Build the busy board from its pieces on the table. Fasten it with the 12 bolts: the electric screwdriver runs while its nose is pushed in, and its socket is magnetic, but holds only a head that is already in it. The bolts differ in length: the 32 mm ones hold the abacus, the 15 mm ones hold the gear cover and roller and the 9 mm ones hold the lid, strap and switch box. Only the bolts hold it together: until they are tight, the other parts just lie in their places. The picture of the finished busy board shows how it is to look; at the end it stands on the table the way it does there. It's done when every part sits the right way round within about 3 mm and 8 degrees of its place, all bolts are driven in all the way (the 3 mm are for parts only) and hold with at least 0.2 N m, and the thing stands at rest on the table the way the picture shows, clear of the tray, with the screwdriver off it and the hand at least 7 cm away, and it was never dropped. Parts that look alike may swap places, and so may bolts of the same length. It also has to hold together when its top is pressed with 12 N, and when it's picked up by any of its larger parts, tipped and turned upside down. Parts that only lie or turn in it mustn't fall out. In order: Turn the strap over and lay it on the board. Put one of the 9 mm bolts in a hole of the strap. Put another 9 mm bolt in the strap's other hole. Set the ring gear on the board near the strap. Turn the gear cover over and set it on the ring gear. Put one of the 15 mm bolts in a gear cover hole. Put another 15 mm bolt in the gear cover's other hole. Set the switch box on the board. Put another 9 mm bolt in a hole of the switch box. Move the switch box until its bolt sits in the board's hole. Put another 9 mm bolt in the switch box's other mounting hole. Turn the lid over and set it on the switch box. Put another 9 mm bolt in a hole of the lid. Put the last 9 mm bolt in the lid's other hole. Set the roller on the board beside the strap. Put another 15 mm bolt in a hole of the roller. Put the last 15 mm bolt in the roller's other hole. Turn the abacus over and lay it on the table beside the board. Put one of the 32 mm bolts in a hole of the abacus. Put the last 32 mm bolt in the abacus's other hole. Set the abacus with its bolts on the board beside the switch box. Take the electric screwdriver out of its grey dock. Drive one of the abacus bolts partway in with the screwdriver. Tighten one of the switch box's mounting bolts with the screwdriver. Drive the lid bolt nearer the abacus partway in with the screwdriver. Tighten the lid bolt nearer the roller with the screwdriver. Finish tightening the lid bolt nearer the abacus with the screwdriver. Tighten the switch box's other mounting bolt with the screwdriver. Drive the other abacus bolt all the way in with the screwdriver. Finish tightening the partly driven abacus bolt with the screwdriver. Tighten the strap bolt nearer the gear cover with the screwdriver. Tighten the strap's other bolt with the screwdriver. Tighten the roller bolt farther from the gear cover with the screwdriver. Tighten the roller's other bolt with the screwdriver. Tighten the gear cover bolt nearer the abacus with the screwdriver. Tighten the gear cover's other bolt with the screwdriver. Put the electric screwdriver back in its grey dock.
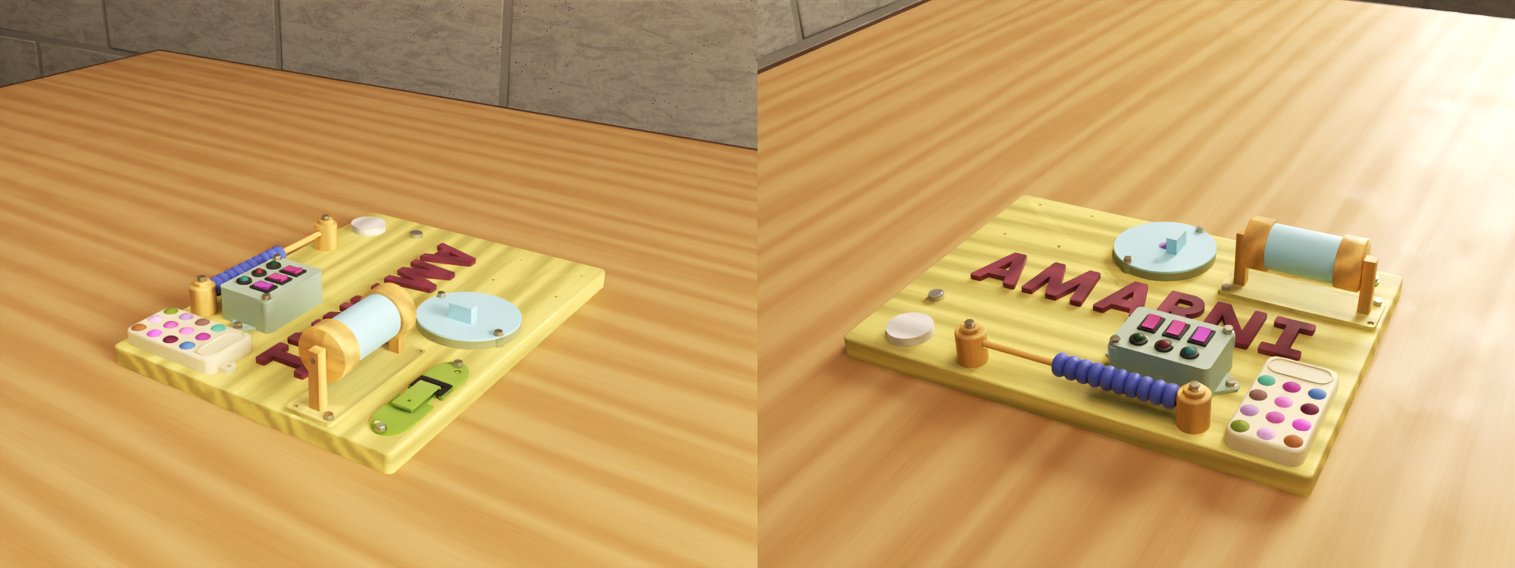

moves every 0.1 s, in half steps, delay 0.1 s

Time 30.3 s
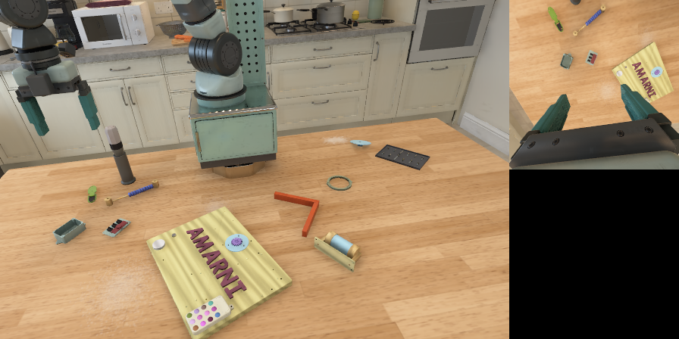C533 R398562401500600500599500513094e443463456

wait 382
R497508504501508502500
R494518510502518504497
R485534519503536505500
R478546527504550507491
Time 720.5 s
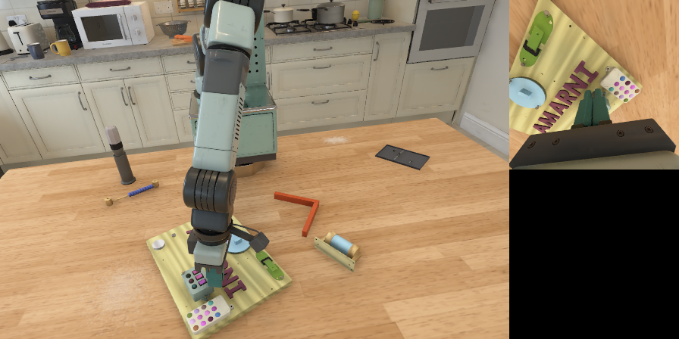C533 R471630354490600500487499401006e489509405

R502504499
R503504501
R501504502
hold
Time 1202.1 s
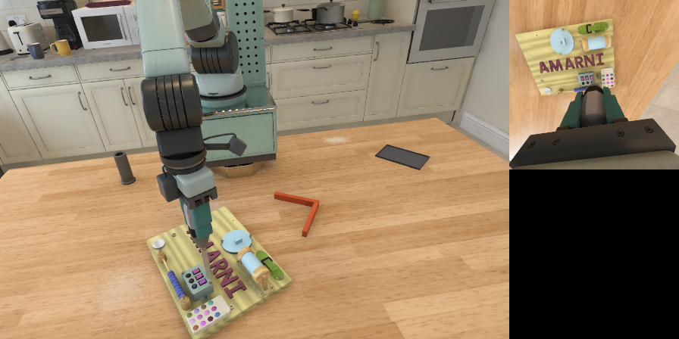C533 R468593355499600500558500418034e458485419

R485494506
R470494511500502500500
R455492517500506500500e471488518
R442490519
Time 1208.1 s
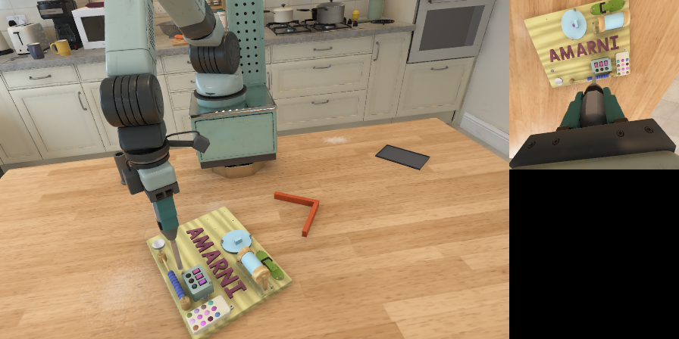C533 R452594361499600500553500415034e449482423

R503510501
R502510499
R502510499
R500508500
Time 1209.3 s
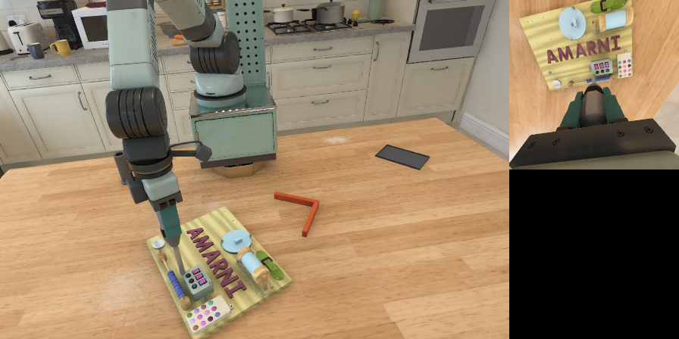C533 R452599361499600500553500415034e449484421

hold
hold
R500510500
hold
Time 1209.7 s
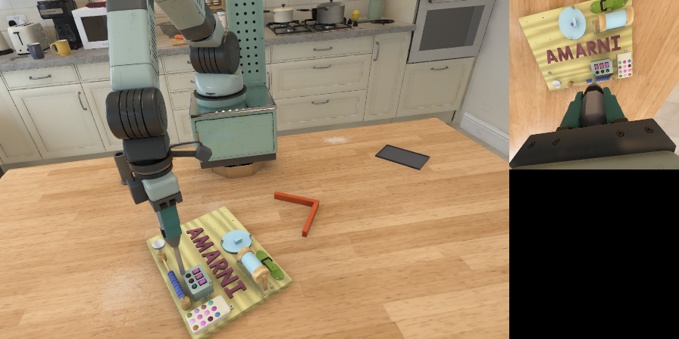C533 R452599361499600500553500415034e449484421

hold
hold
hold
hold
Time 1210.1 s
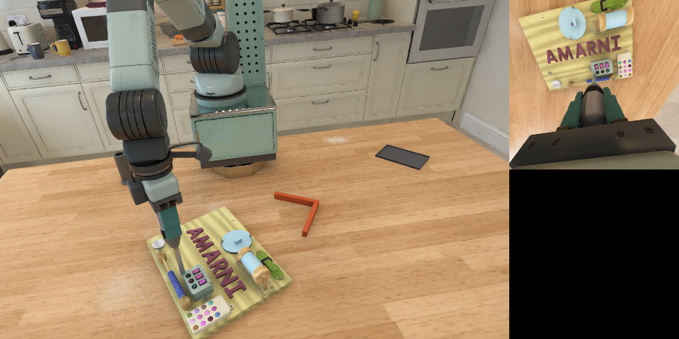C533 R452599361499600500553500415034e449485421

hold
R501508502
hold
hold
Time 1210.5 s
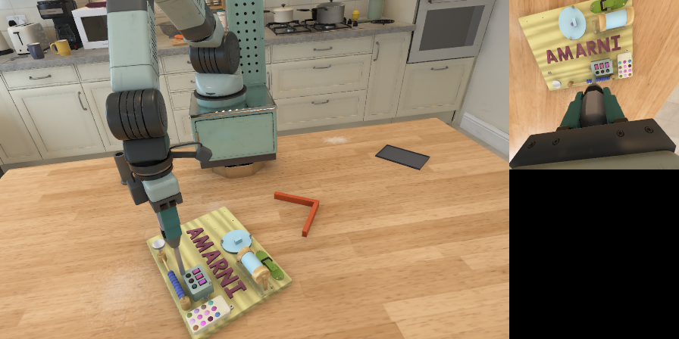C533 R452600361499600500553500415034e449485421

hold
R499508503
hold
hold
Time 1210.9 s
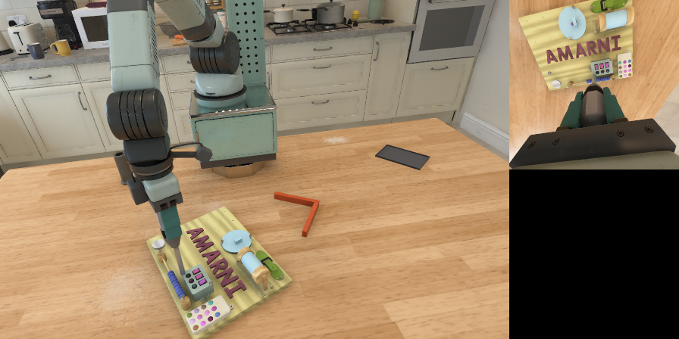C533 R452600362499600499553500415034e449484421

hold
hold
hold
hold
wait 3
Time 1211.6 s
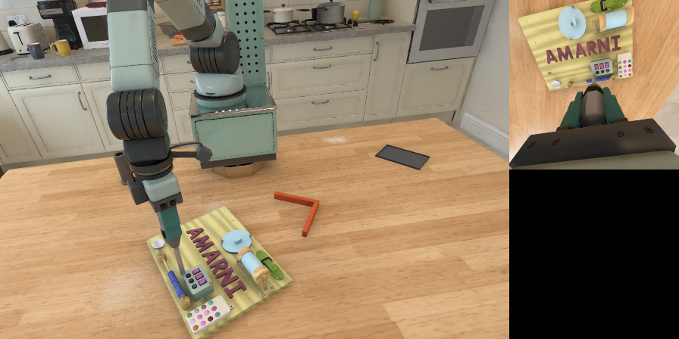C533 R452600362499600499553500415034e449484421

hold
hold
hold
hold
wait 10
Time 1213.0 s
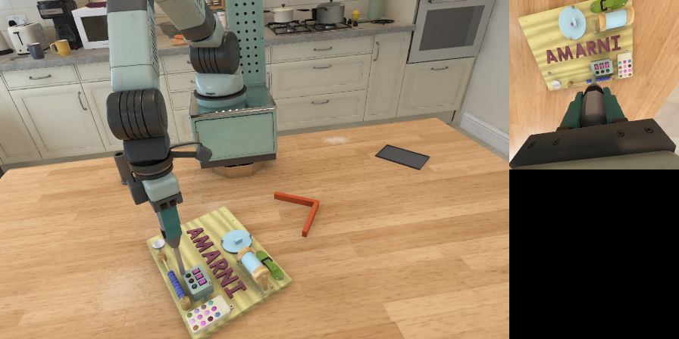C533 R452600362499600499553500415034e449484421

hold
hold
hold
hold
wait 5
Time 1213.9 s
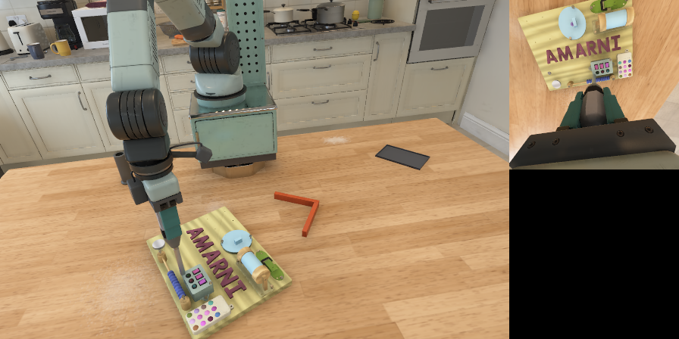C533 R452600362499600499553500415034e449484421

hold
hold
hold
hold
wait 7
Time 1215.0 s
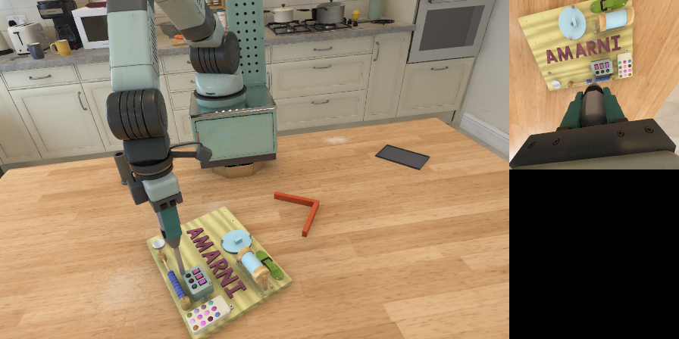C533 R452600362499600499553500415034e449484421

R501492502500498500500
R501466502500492500500
R503460501500490500500
R501470497
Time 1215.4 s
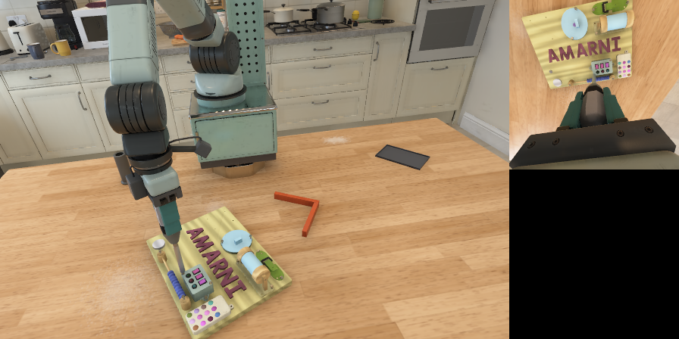C533 R452595362499600499557499418034e449482423

R500490500500498500500
hold
R500498500
hold
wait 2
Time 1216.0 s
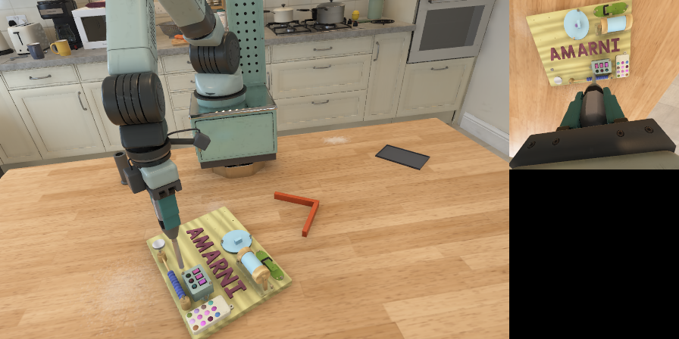C533 R452594362499600499558499418034e449481424

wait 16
R503498496
R511496487
R524498476500502500500
R536500465500504500500
R541506458500506500500
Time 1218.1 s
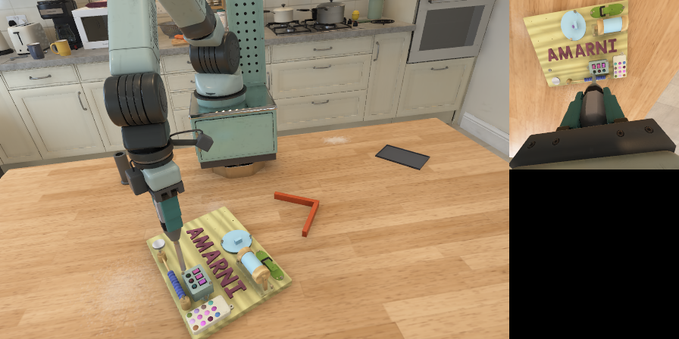C533 R456594358499600499557500418034e452484421

R541514454500506500500
R534518462500506500500
R524516476
R514510488
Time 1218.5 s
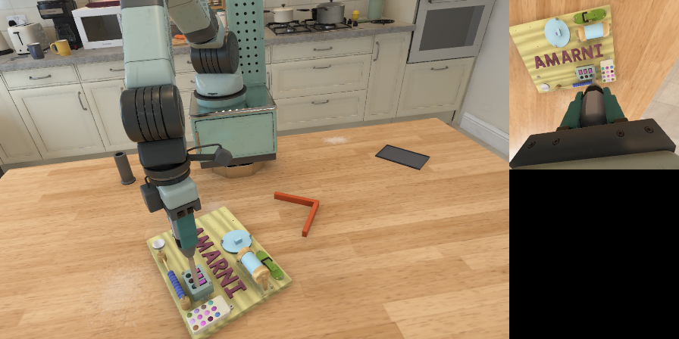C533 R463597350499600499553500415034e456489415

hold
hold
hold
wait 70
R501502502
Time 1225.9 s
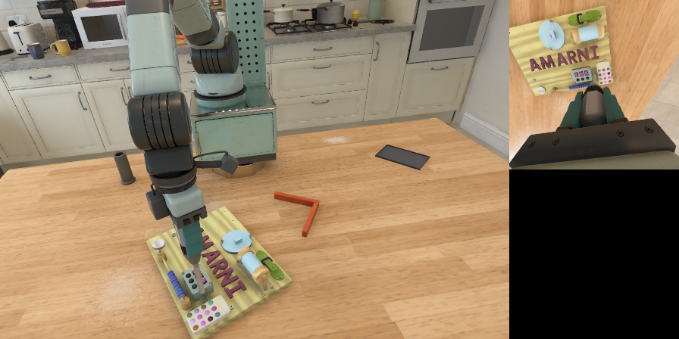C533 R464598349499600499553500415034e456490414

R503508501
R503510501
R503510501e495506496
R503510501
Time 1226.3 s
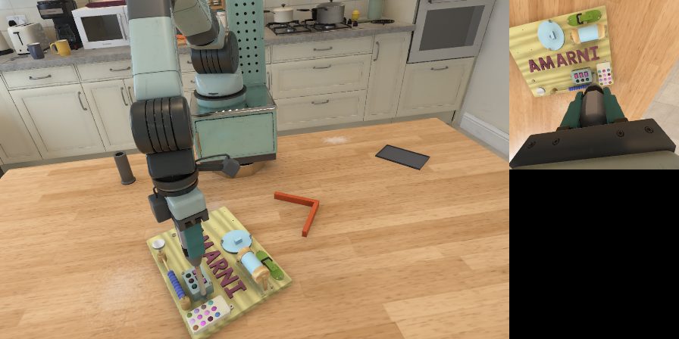C533 R465600349499600499553500415034e456491414

R501510502
R501510502
R499510503
R501508502
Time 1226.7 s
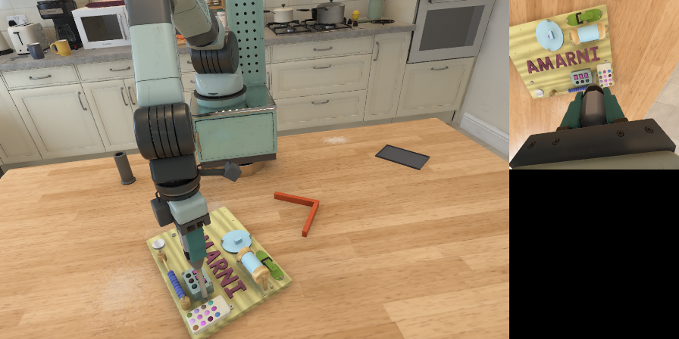C533 R465602350499600499553500415034e456492413

R500504500
R502502499
R501502497
R500502500
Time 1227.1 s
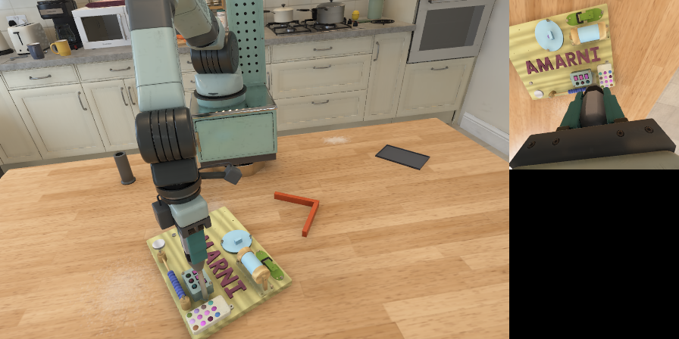C533 R465604350499600500553500415034e456493412

R500504500
R500506500
R500510500
R501510502
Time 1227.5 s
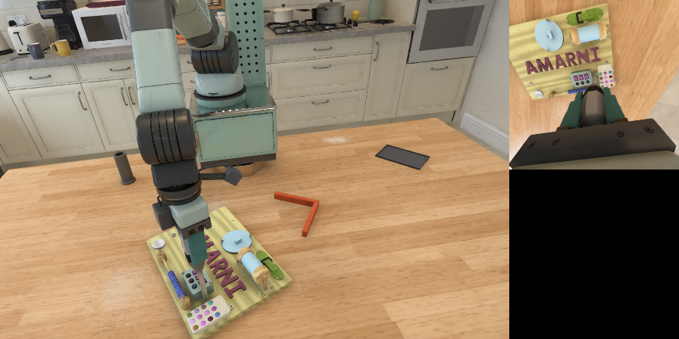C533 R465604350499600500553500415034e456493412

hold
hold
hold
hold
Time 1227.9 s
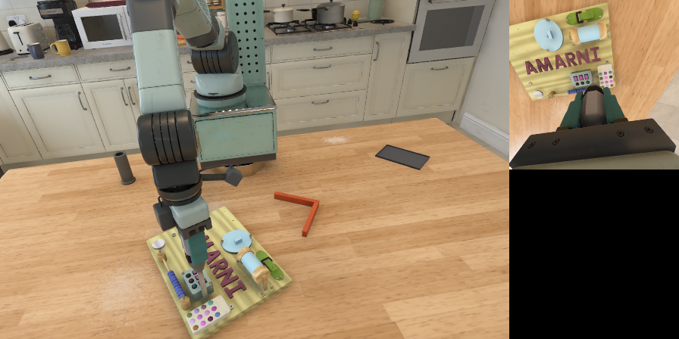C533 R465604350499600499553500415034e456493412

R500508500
hold
hold
hold
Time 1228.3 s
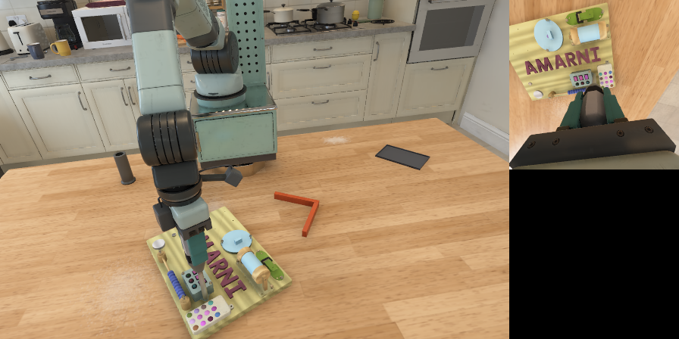C533 R465604350499600500553500415034e456493412

hold
R500508500
R500510500
hold
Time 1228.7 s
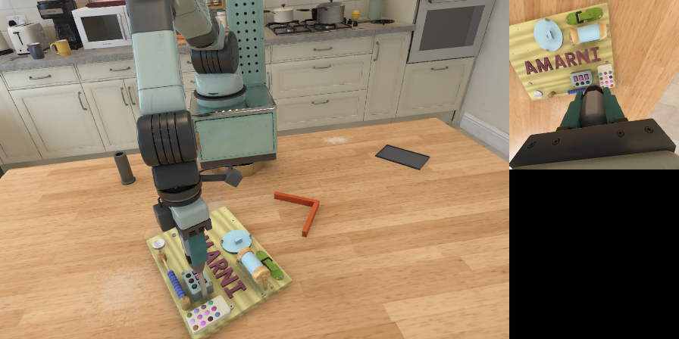C533 R465605350499600500553500415034e456493412

hold
hold
hold
hold
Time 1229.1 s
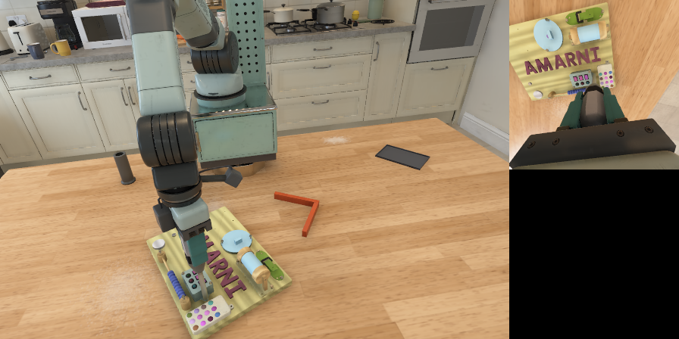C533 R465605350499600500553500415034e456493412

hold
hold
hold
hold
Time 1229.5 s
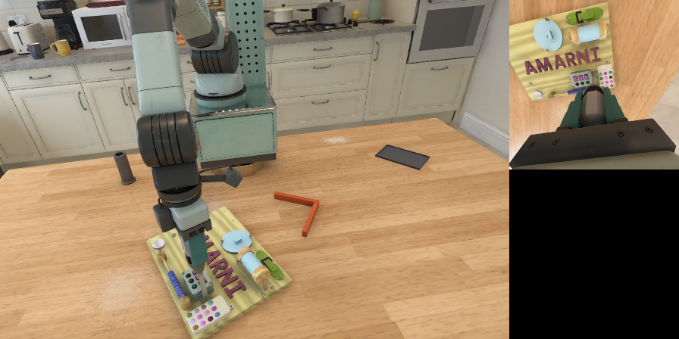C533 R465605350499600500553500415034e456494412

hold
R498508501
hold
hold
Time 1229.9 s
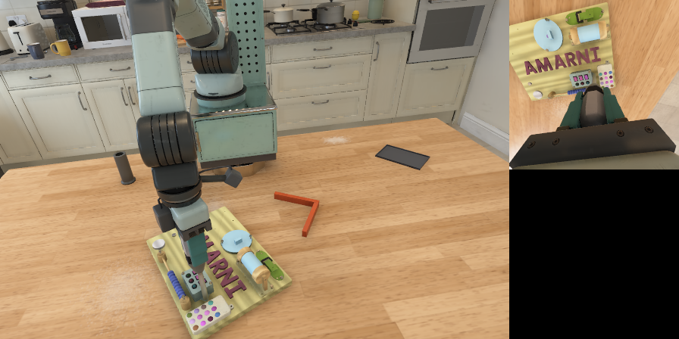C533 R465605350500600500553500415034e456494412

R500508500
hold
hold
hold
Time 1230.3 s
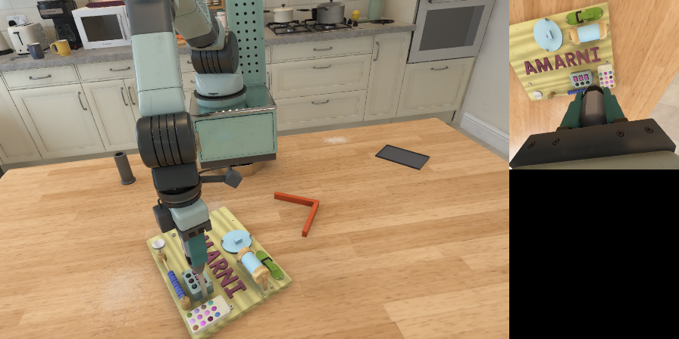C533 R465605350500600500553500415034e456494412

hold
hold
R501506502
hold
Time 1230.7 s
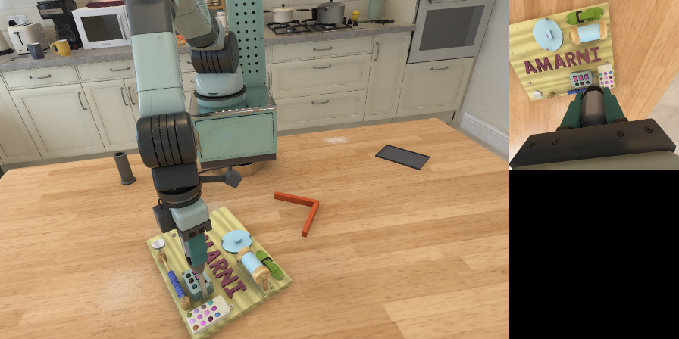C533 R465605350499600500554500416034e456494412

hold
hold
hold
hold
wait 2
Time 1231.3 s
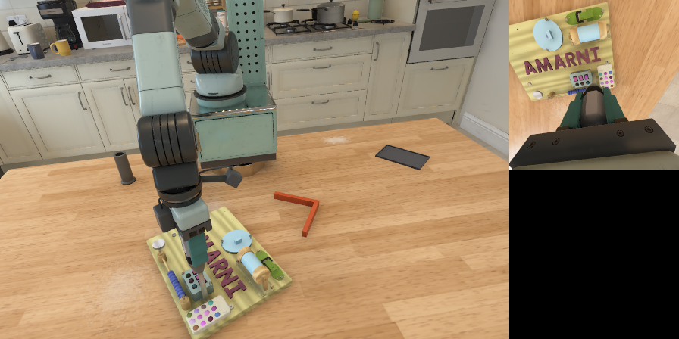C533 R465605350499600499553500415034e456493412

hold
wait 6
R500496500500498500500
R501464497500490500500
R502442495498486501500
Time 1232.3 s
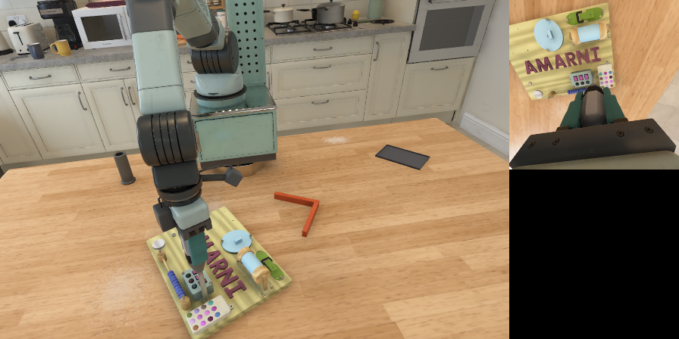C533 R465603350499600500556500417034e456492413

R502452495
R500482500
R498498501502500499500
R500498500
